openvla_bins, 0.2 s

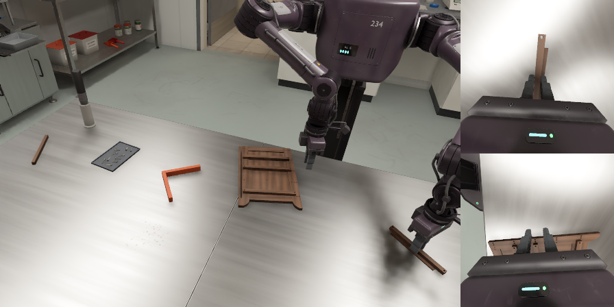R 264 31 1096, -4 80 59, -3 59 -80, 24. L 510 253 883, -4 80 60, -87 26 -41, 13. Base. Camera 1490, 4 -80 -60

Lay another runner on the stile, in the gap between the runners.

128 128 128 128 128 128 55 128 128 128 128 128 128 0 128 128 128
